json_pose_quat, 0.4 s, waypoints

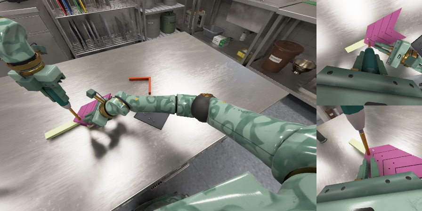R 553 182 44, 29 81 -51, 94 -34 0, 9. L 566 218 175, -1 1 -100, -34 -94 -1, 30. Base. Head -18 52. Camera 185 -24 497, 58 -19 -79, -32 -95 0
{"right": {"position": [0.553, 0.182, 0.044], "rotation": [0.282, -0.713, -0.499, -0.404], "gripper": 0.009}, "left": {"position": [0.566, 0.218, 0.175], "rotation": [0.005, -0.985, 0.171, 0.004], "gripper": 0.030}, "base": [0.000, 0.000, 0.000], "head": [-0.321, 0.906]}

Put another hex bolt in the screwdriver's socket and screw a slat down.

{"right": {"position": [0.553, 0.181, 0.040], "rotation": [0.280, -0.716, -0.500, -0.399], "gripper": 0.010}, "left": {"position": [0.566, 0.219, 0.180], "rotation": [0.001, -0.985, 0.171, 0.003], "gripper": 0.000}, "head": [-0.319, 0.906]}
